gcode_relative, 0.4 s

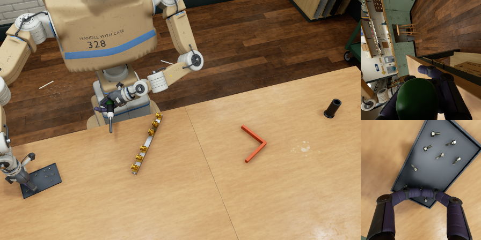R 463 -488 0, 0 1 -100, 83 56 1, 0, tips 0 -7 128, 0 6 129. L 243 -152 69, -22 -88 -43, 11 41 -90, 0, tips 0 2 140, 0 19 71. Base. Camera 1150 -151 1131, -54 24 -81, 40 92 1

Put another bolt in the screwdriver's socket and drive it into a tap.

T1 G91 G1 X0.1 Y3.5 Z14.7 A0.0 B0.0 C0.5 S0.0
T1 M100 (thumb) 0.0 2.6 -1.7
T1 M100 (index) 0.0 -4.0 -3.1
